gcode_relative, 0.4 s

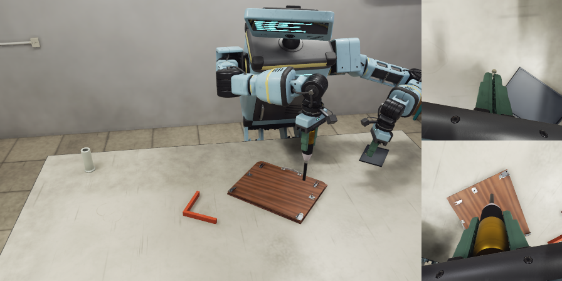R 577 -45 285, 1 0 -100, 63 -77 0, 35. L 359 303 78, -1 -26 -97, -96 27 -7, 2. Base. Camera 1671 -445 995, -85 6 -52, 8 100 -3

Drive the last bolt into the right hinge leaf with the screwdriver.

T1 G91 G1 X-54.7 Y10.9 Z72.7 A0.0 B0.2 C-27.2 S24.8
T2 G91 G1 X39.9 Y-79.1 Z22.8 A-16.1 B1.9 C3.5 S0.3
